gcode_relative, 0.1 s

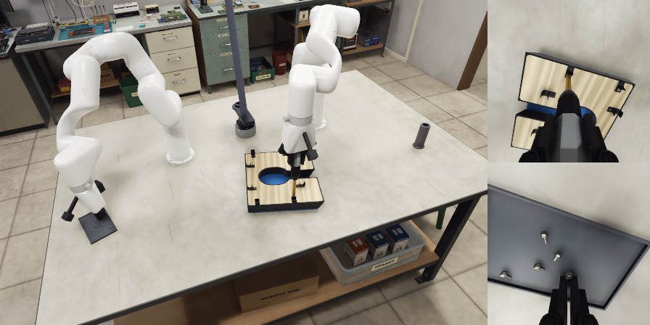R 319 -674 33, -4 4 -100, -78 -62 0, 3. L 517 12 227, -1 -2 -100, 0 -100 2, 29. Camera 1276 -384 923, -74 21 -64, 32 95 -6

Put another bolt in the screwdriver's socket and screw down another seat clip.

T1 G91 G1 X1.5 Y10.3 Z11.6 A-0.4 B-0.4 C4.8 S3.0
T2 G91 G1 X0.8 Y0.2 Z8.1 A0.0 B0.0 C0.0 S0.9
